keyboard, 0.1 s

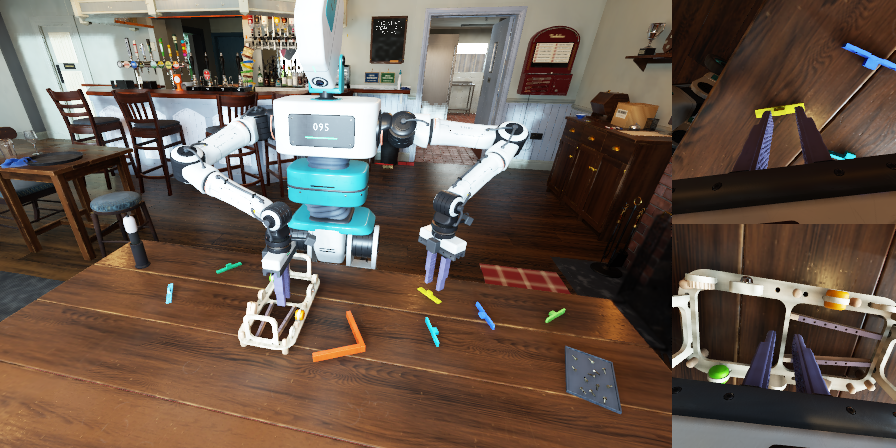R -146 599 727, 0 100 0, -21 0 -98, 24. L 303 588 788, 0 100 0, 55 0 -84, 32. Base. Camera 644, 0 45 89, 100 -1 0

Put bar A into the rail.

R> d1 r7
